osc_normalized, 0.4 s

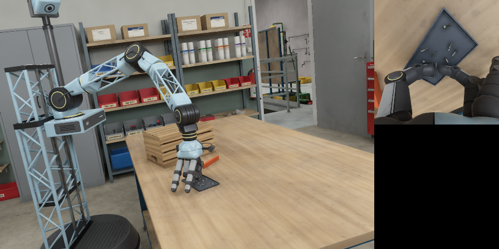R 744 -429 769, -2 -3 -100, -38 -93 4, 7, tips 0 -16 158, 30 125 157, 0 14 160, -30 123 159. Base. Camera 860 -1593 1250, -10 97 -20, 99 7 -13

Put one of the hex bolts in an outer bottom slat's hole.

[0.000, 0.008, -0.010, 0.000, 0.000, 0.000, 0.90, 0.000, 0.000, 0.000, 0.000, 0.000, 0.000, 0.000, 0.000, 0.000, 0.000, 0.000, 0.000, 0.000, 0.000, 0.000]
